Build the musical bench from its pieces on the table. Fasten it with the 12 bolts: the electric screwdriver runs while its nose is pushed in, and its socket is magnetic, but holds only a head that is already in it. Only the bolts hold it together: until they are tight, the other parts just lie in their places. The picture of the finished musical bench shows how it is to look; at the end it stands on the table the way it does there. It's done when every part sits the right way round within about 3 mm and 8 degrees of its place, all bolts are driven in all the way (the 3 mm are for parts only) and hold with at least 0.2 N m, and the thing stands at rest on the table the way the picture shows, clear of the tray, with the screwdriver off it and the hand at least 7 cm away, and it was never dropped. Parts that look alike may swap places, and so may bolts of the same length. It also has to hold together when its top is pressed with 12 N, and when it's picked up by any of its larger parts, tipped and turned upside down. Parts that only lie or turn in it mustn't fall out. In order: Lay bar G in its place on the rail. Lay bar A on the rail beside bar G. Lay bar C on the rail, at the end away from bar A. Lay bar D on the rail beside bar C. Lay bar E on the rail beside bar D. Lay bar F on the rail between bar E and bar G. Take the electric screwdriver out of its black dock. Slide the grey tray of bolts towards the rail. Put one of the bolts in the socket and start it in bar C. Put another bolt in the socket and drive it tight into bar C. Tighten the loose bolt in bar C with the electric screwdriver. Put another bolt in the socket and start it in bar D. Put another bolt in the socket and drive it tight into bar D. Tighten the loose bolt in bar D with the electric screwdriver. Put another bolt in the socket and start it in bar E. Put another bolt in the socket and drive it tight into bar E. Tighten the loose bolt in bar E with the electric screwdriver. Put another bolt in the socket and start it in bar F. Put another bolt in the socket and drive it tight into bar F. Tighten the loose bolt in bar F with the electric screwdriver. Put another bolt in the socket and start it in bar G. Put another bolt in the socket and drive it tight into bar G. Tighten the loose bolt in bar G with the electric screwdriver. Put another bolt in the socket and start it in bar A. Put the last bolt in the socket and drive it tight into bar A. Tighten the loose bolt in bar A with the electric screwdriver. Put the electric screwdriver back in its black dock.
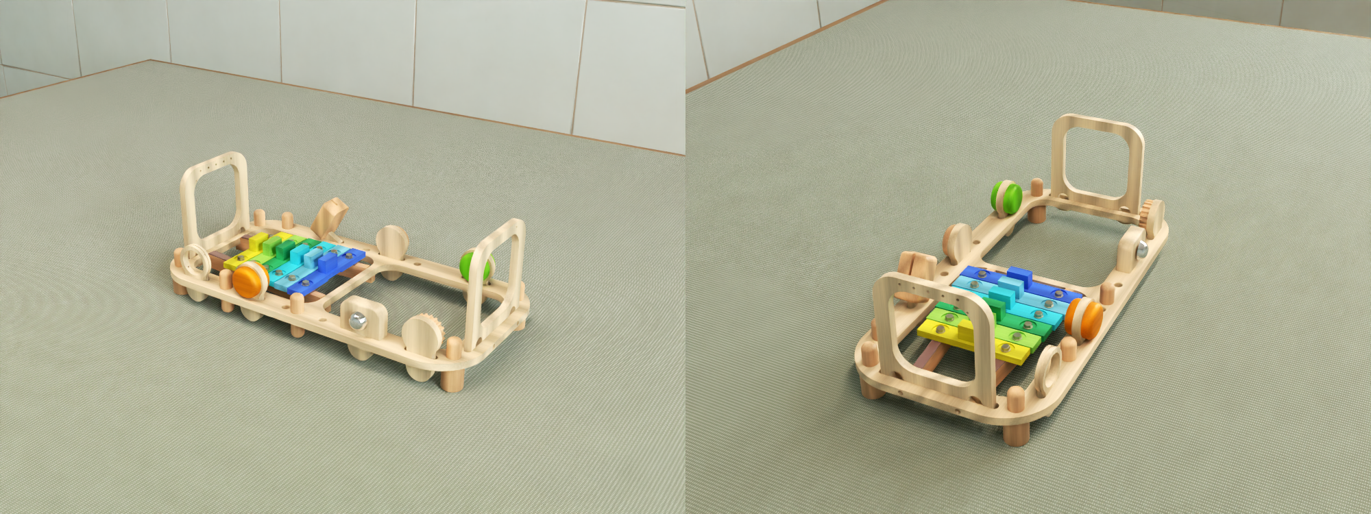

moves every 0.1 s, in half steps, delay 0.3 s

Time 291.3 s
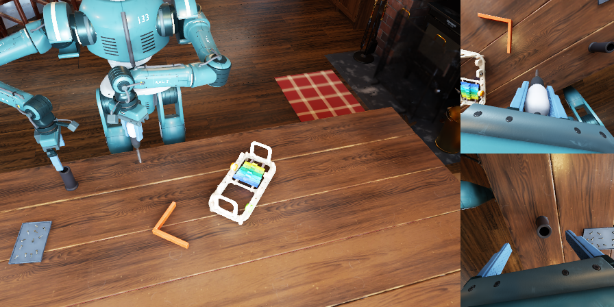C546 R359738464503600501525500403109e290672494 L427711458500600499412500547034e491667494

B503513500
B502509500
hold
hold
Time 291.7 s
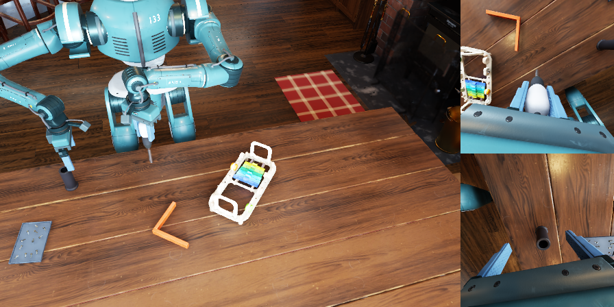C546 R367738464503600501525500403109e299672494 L435711458500600499412500547034e500667494

hold
hold
hold
hold
